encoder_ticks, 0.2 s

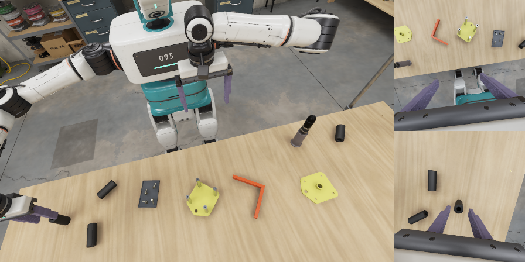R joints 89 70 -98 65 -86 82 -6, 474 -568 113, 0 1 -100, 2 -100 -1, 56. L joints 109 31 -73 123 -61 103 -83, 289 96 326, 0 0 -100, 0 -100 0, 128. Torso joints 353. Base. Camera 712 31 799, -56 2 -83, 19 98 -11
3064,2840,932,2789,1064,2979,1984,56,3284,2406,1217,3449,1348,3215,1107,128,353,0,0,2048

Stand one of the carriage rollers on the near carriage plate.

3063,2839,932,2788,1065,2978,1984,56,3284,2406,1217,3449,1348,3215,1107,128,353,0,0,2048
